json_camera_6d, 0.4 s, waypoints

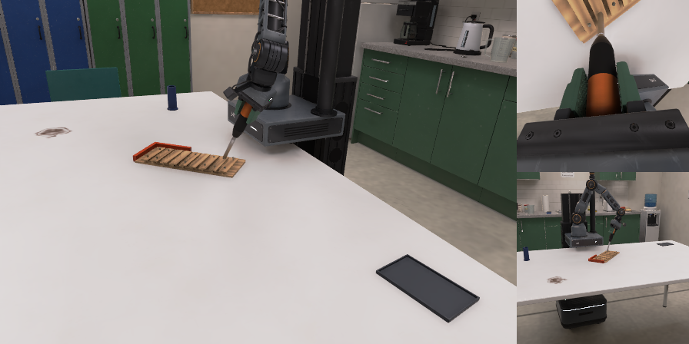R -34 -164 1092, -34 66 67, -77 -61 21, 33. Base. Camera 469, 3 -91 -41
{"arm": {"position": [-0.034, -0.164, 1.092], "rotation": [-0.548, 0.443, -0.710, -0.765, -0.608, 0.211], "gripper": 0.033}, "base": [0.000, 0.000, 0.000]}

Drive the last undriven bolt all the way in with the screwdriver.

{"arm": {"position": [-0.033, -0.175, 1.087], "rotation": [-0.547, 0.445, -0.709, -0.765, -0.610, 0.207], "gripper": 0.000}, "base": [0.000, 0.000, 0.000]}
